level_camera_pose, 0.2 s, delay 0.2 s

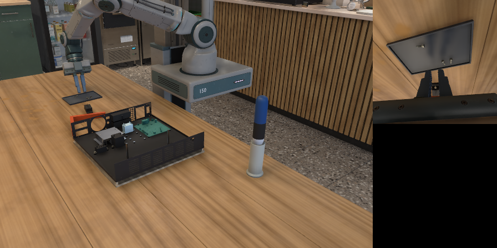R -452 498 1374, 21 89 -40, 89 0 46, 12. Base. Camera 1304, 0 43 90, 100 0 0
R387624593521589460589500546012 B500500500

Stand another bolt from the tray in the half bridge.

R385624596500582442600501500013
